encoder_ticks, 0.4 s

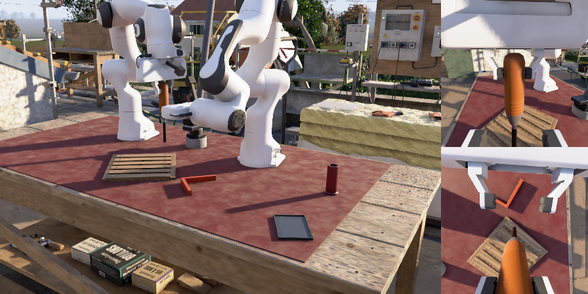R joints 29 22 30 92 -10 65 -20, 449 191 1100, 2 8 -100, 99 -17 0, 34. L joints -55 13 39 135 61 101 -145, 468 270 1054, -23 -97 0, -97 23 0, 56. Camera 1625 1195 1341, -80 -52 -28, -55 84 1
2380,2297,2386,3094,1935,2783,1825,34,1428,2190,2493,3581,2744,3198,394,56

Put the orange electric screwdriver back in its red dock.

2380,2296,2386,3093,1935,2784,1825,25,1459,2165,2519,3626,2797,3163,378,56
